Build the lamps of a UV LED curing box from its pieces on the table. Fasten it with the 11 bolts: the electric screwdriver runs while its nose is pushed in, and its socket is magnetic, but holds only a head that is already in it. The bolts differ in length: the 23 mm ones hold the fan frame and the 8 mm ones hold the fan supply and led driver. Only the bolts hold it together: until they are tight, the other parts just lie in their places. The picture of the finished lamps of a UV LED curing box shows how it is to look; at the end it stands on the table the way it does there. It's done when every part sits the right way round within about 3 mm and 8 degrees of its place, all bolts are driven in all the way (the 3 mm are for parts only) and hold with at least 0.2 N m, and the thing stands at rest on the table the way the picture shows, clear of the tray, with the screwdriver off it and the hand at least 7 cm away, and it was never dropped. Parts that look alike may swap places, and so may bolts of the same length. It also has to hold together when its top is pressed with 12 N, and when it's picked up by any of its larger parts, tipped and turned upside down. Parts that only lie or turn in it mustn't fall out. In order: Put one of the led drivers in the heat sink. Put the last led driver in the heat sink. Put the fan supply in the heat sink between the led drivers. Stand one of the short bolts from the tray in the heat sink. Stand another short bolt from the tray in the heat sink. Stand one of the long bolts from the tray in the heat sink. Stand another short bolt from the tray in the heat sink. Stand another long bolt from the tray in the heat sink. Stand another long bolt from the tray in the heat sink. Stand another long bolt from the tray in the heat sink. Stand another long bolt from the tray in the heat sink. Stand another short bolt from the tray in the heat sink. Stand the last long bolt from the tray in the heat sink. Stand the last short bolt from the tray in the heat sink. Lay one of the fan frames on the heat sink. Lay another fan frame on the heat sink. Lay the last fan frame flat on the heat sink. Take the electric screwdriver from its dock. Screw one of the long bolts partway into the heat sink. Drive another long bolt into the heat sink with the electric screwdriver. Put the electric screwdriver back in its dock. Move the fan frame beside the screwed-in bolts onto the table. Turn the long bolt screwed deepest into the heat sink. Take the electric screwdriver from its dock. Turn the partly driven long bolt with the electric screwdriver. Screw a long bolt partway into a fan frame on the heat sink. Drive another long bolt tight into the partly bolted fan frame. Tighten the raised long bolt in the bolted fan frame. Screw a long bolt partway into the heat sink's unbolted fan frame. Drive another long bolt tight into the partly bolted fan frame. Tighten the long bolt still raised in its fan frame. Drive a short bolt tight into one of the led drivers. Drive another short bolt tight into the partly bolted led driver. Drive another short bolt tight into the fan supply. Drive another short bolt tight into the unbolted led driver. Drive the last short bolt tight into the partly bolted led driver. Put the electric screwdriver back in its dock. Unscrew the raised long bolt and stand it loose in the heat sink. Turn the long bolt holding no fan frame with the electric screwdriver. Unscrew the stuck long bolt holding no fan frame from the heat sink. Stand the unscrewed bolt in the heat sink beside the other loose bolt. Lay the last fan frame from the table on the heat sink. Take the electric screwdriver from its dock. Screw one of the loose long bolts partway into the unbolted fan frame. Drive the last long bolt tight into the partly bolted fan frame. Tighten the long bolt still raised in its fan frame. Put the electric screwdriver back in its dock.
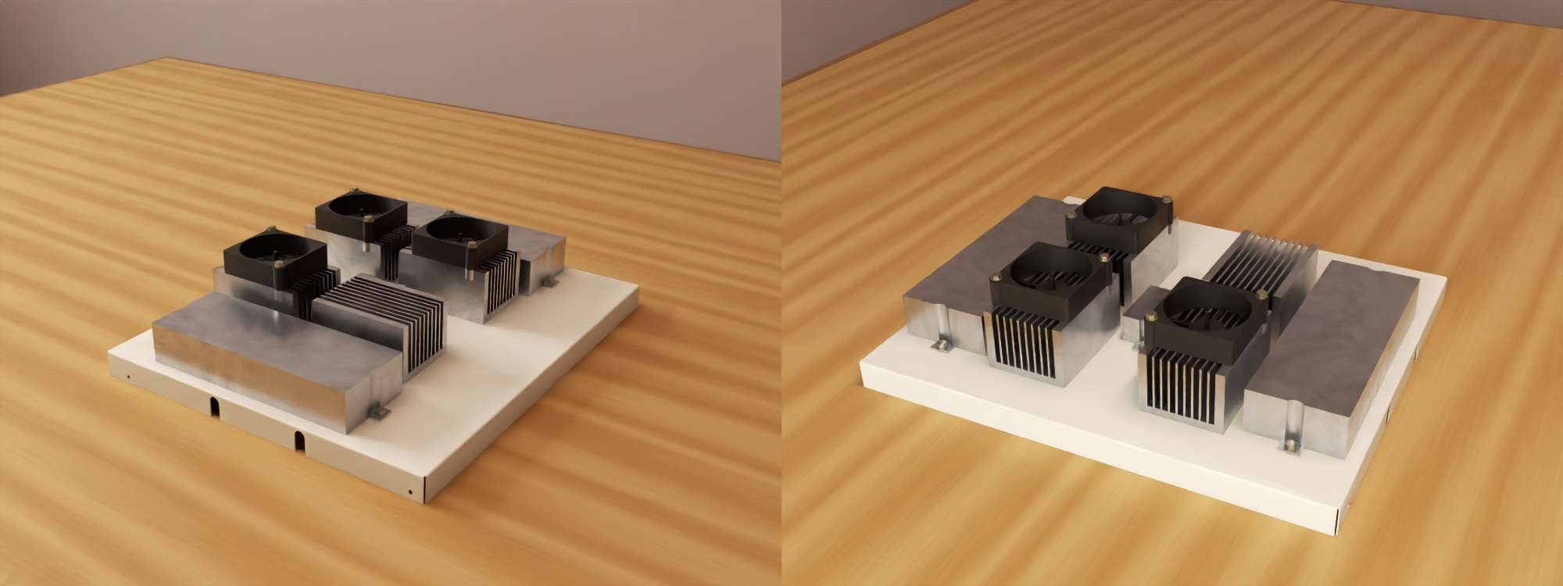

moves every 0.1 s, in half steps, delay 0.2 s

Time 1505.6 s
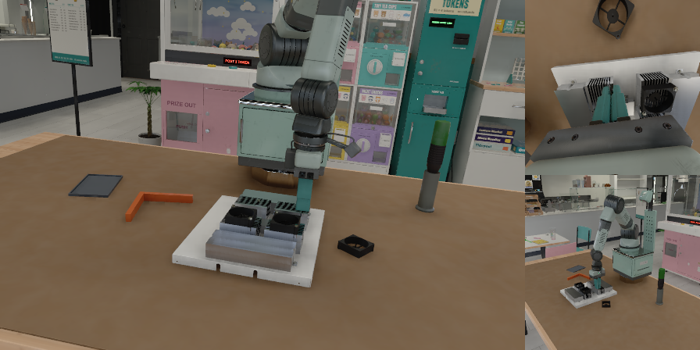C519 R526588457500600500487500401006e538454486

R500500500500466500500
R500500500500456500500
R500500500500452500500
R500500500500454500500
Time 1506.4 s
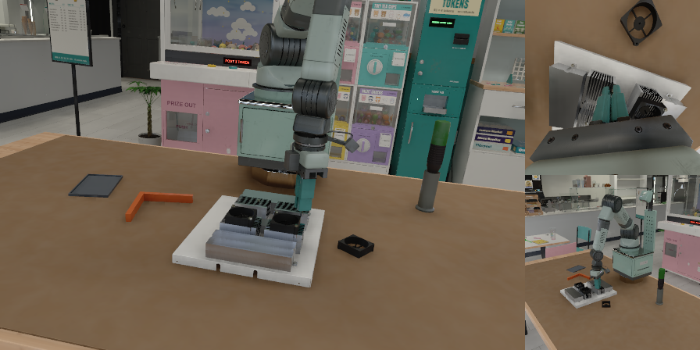C519 R526588457500600500534500406006e533453485

hold
hold
hold
hold
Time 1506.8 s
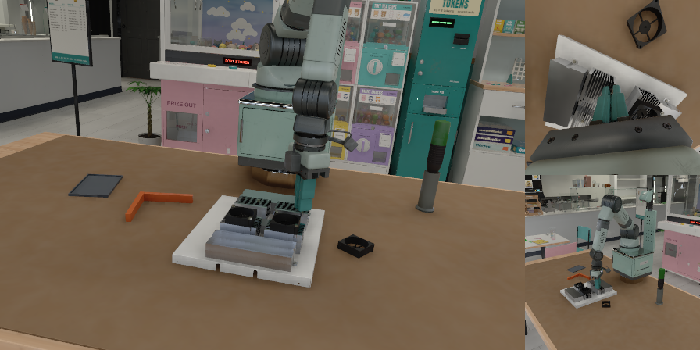C519 R526588457500600500539500408006e533453485

hold
hold
hold
hold
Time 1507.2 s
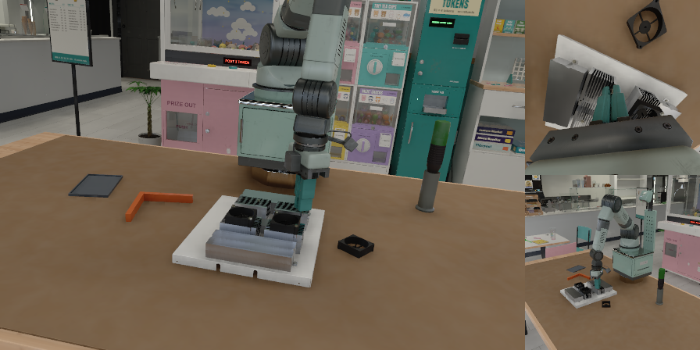C519 R526588457500600500539500408006e533453485

hold
hold
hold
hold
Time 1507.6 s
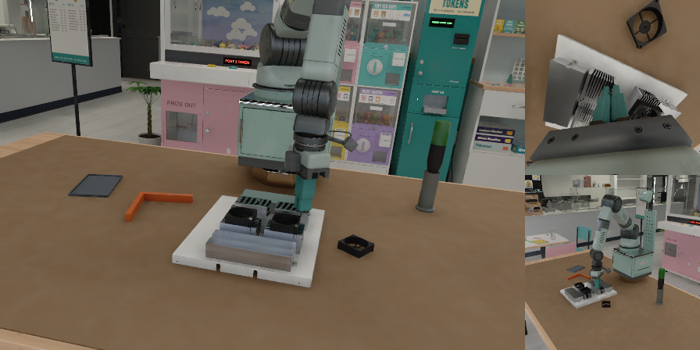C519 R526588457500600500539500408006e533453485

hold
hold
hold
hold
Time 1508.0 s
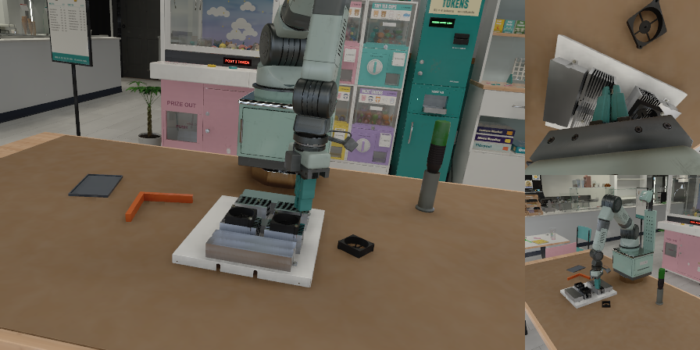C519 R526588457500600500539500408006e533453485

hold
hold
hold
hold
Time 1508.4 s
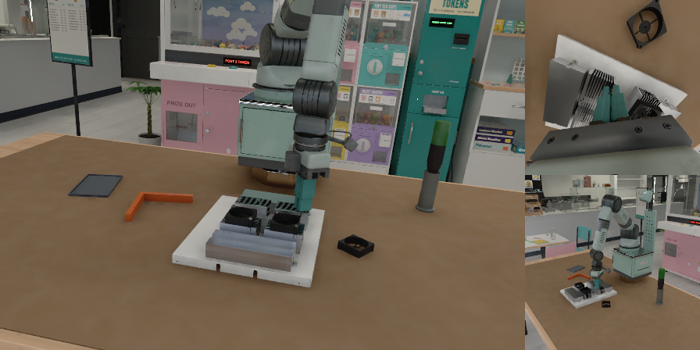C519 R526588457500600500539500408006e533453485

hold
hold
hold
hold
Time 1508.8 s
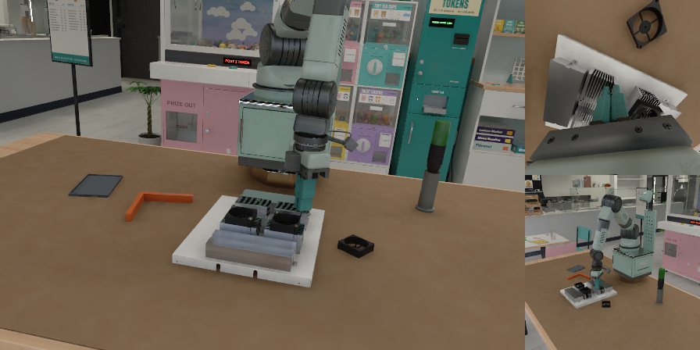C519 R526588457500600500539500408006e533453485

hold
hold
R500500500500502500514
R500500500500502500508
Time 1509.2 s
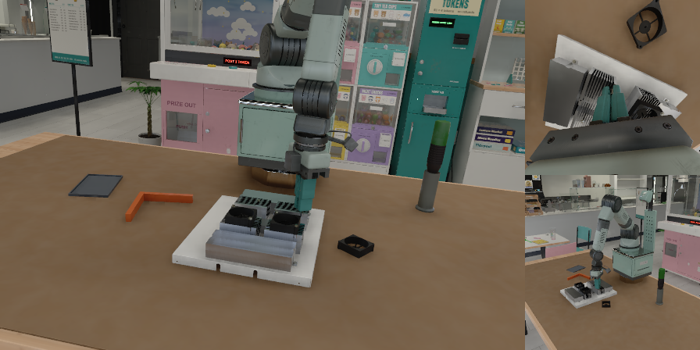C519 R526588457500600500539500408006e533453485

hold
R500500500499500498500
hold
R500494500
